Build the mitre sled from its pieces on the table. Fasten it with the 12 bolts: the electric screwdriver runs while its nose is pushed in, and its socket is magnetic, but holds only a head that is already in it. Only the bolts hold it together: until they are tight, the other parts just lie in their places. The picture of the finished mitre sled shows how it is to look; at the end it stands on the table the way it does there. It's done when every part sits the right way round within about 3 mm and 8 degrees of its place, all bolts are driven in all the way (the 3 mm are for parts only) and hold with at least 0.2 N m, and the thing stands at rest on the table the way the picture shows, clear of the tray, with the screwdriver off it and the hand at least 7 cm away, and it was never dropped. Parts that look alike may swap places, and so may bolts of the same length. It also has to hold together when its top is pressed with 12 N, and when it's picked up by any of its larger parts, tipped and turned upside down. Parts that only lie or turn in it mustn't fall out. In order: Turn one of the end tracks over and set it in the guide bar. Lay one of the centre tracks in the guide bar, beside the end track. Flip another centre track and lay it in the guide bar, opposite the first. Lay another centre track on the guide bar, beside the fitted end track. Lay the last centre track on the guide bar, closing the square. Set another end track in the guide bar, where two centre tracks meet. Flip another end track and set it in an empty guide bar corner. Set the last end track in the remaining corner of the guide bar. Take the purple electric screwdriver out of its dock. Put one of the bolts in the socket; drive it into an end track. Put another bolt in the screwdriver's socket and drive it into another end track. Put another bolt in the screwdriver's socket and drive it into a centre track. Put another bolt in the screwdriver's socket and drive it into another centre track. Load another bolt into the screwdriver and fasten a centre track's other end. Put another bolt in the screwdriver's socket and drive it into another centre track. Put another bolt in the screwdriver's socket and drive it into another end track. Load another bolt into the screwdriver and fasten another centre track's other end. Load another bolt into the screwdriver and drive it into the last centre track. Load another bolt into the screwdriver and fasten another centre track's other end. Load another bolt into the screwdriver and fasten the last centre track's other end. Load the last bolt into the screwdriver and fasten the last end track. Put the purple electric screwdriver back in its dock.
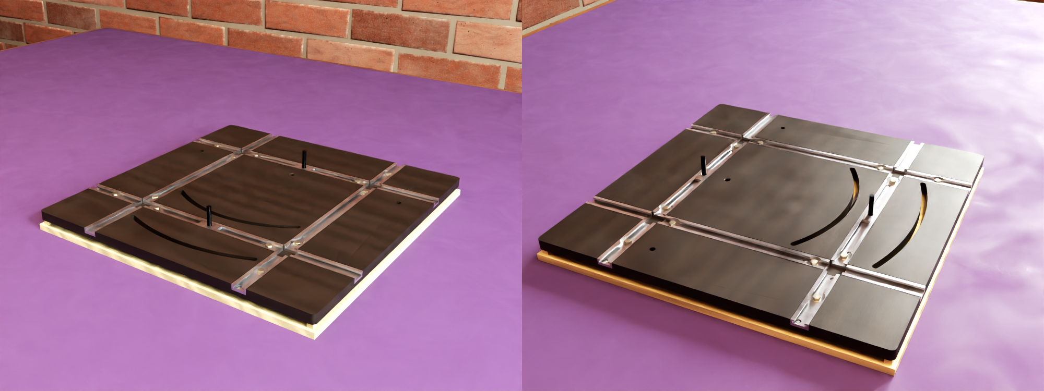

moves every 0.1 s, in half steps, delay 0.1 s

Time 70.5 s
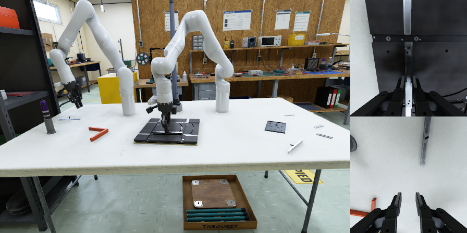C519 R342580551521598501502499600030e374441564 L486597476501600507516493598013e526468516

R407538544500500526500e456516548
R417540537500500520500e447522544
R430542532501500512500e443528541
R452536522500500506500
R473528512e466520525
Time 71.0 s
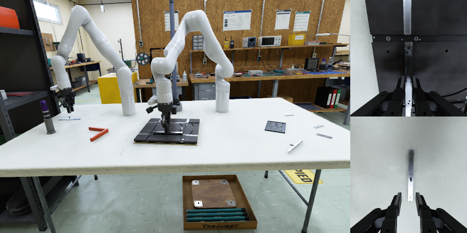C519 R318592563501600501502499600030e360446576 L486597476501600507516493598013e526468516

R486520505
R494514500e487508515
R496506500
R498504500
R498502500
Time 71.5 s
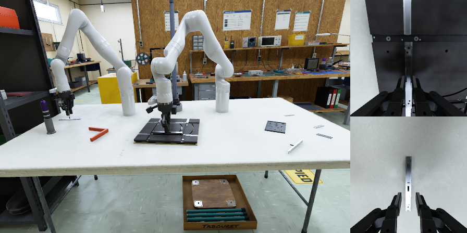C519 R315596564500600501503499600030e354450581 L486597476501600507516493598013e526468516

hold
hold
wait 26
R498508500 L500504500
R496520498 L500508500
R496530498500502500500 L500510502
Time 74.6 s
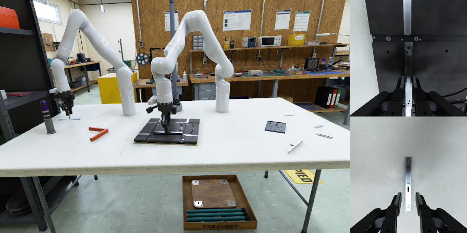C519 R315596564500600501503499600030e354450580 L486597476501600507516493598013e526469516

R494534498 L500508500500498500500
R496530500 L500506500
R498522500
R500512500 L500502500
R502508500
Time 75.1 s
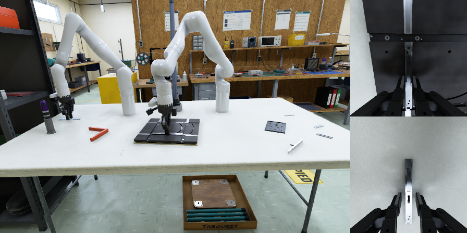C519 R314604564500600501503499600030e348455579 L486599476501600507515493599013e526470516

R500504500 L500502498
hold
R500504500 L500502496
L500502496498500500500
L500502498496500500500
L502502500492500501500
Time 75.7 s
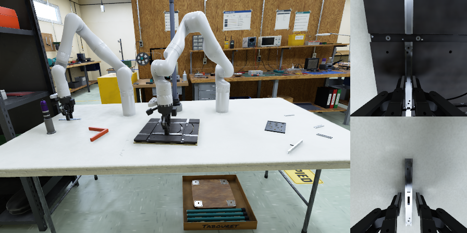C519 R314605564500600501503499600030e347455579 L486599475501600506515493599013e525470516

L502502502492500501500
L502502502494500500500
L502502502496500500500
hold
hold
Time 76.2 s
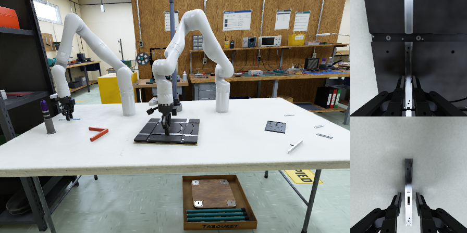C519 R314605564500600501503499600030e347455579 L486600476500600500516500599013e525467519

hold
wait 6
L500502500500500500514
R500502500 L500502500500500500511
R500498500
R500496500 L500496500
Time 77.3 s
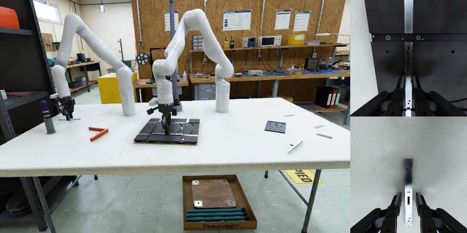C519 R314605564500600501503499600030e347455579 L486600475500600500515500599018e525467519

R500496500500500500479 L500488500
L498480498
L498478498
L500486500
hold
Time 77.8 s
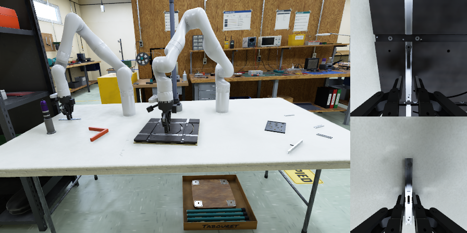C519 R314604564500600501503499600013e348455579 L486596476500600500516500599024e526465520

hold
R500500500500500500495
R500500500500500500504
hold
hold
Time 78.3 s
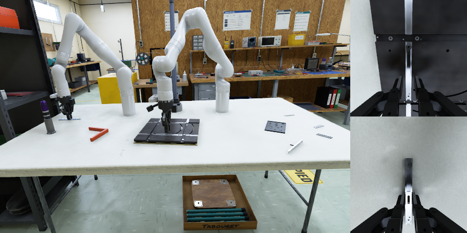C519 R314604564500600501503499600013e347455579 L486596476500600500516500599024e526465520

hold
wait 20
R502494498 L502496500500500500506
R506482498 L510486497
R515464493 L526474494
R531446485500498500500 L551472486500498500500
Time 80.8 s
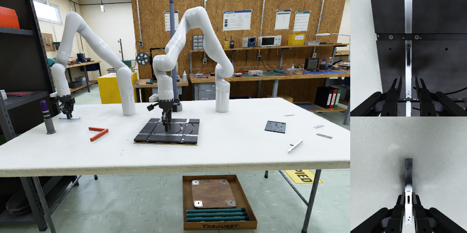C519 R314603564500600501503499600013e349454579 L487595476500600500516500599029e527464520

R548440478500492500500 L575478480500494500500
R572448470500484498500 L590486475500488500500
R590464467500478498500 L596494476500482500500
R597478462500474498500 L602500474500478500500e544484492
R599492460500472498500 L602500474500478500500
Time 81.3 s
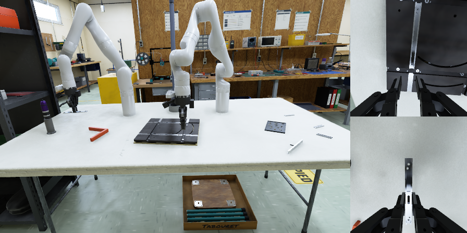C519 R332589556500600501491499600013e366443579 L509590470500600500505500600030e539458520

R601498460500470498500 L602500474500480500500
R603500460500470498500 L604500475502478500500
R601500458498470498500 L604498473500478500500
R599500458498470498500 L602500474500478500500
R599500458498470496500 L600500476500478500500
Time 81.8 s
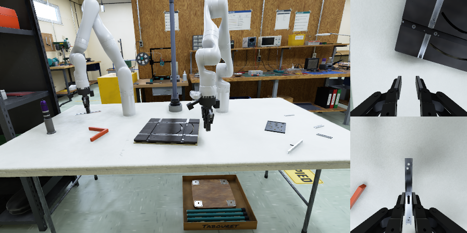C519 R357589546501600501466500594013e378438573 L534590463500600500487500599030e552455517

R599502460498470496500 L604500475500478500500
R601500460498470498500 L602498474500478500500e541502485
R601498458498470498500 L604500473500478500500
R599498458498470496500 L604500471500480500500
R599502456498470496500 L606500473500478500500
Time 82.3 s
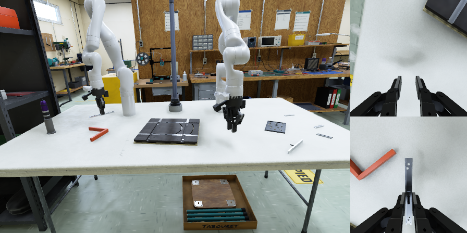C519 R386588534502600500439501580013e387436566 L565590456500600500465500594030e565454513

R599502456498470496500 L602498474500478500500
R599500456500470496500 L602500476500478500500
R599500458498470496500e534504451 L602500476500478500500
R599502458498470498500 L602500474500478500500
R599502456498470498500 L600500474500480500500
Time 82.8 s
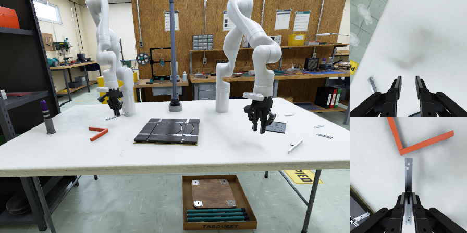C519 R412588523504600500420503560013e395436554 L592589449500600500447500585030e578457508

R601500458498470496500 L602500474500480498500e540526475
R603500460498470496500 L604504471500480498500
R603500460498470498500 L598508472500484500500
R603500458498470498500 L587516479500488500500
R601502458498472498500 L565524483500494500500
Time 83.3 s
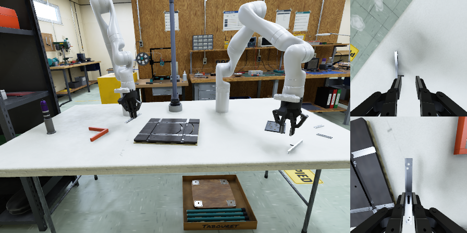C519 R439589512505600499407505535013e406439541 L619590441500600500433500575030e591465501

R601504456498474498500 L539524489
R595510458498478498500 L522520494
R585520463498486498500 L508514495
R566528471498492498500 L504508498
R541528481 L502504500
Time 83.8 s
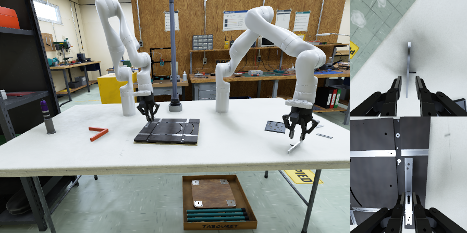C519 R464592502506600499402506517013e418447526 L627596439500600500432500574030e598471497

R519522490 L500504500
R508514495
R504508498
R502506500
hold
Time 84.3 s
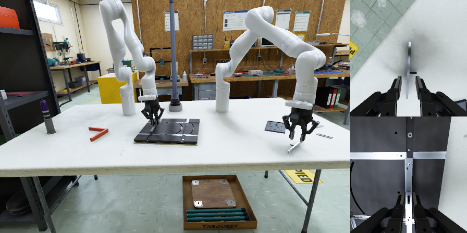C519 R469596500507600499402507516013e424451520 L627596439500600500432500574030e598471497

hold
R500500500
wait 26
L502500500
R500502500 L510506503500502500500
R500504500 L523516506500506500500
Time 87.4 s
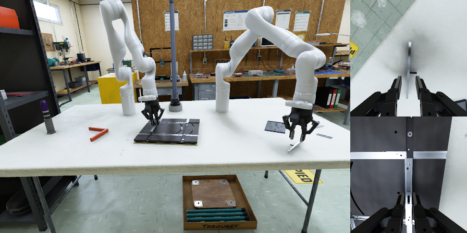C519 R469597500507600499402507516013e424451520 L627596439500600500432500574030e598471497

R500508502 L525526508500506500500
R500508502502500502500 L518532505500506500500
R500508502 L512524497
R500506500 L513510493
L511496487
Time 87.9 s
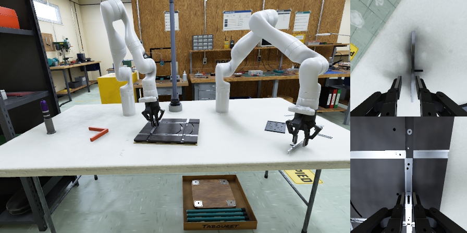C519 R469599500506600500401506516013e425452518 L633603440500600500436500577030e602475495

R500502500 L509494485
L503488490
R498500500 L494474496
R496502500 L480468498
R496502500500500502500 L467476495
